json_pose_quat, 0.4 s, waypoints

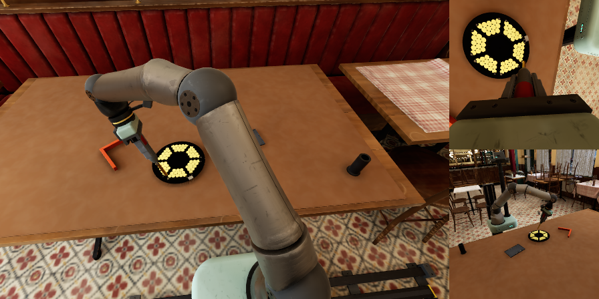R 453 343 138, -26 -30 -92, -93 -18 32, 30. Base. Camera 9 141 652, 63 -7 -77, -12 -99 0
{"arm": {"position": [0.453, 0.343, 0.138], "rotation": [0.203, 0.769, -0.606, -0.007], "gripper": 0.030}, "base": [0.000, 0.000, 0.000]}

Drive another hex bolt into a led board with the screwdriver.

{"arm": {"position": [0.463, 0.319, 0.153], "rotation": [0.218, 0.754, -0.619, 0.030], "gripper": 0.000}}
